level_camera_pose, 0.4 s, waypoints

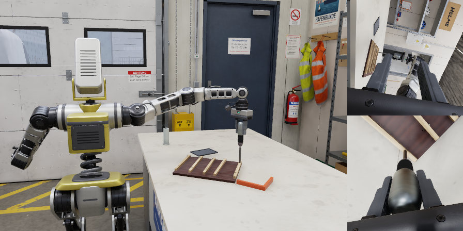R 359 343 1443, 1 100 -1, -56 1 83, 35. L -539 330 1659, 98 0 19, 0 -100 0, 40. Base. Camera 1301, 0 17 98, 100 0 0
R590586611501600499444501583035 L365582665598500519500400500040 B500500500

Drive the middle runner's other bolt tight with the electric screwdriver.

R590579611500600500441500580025
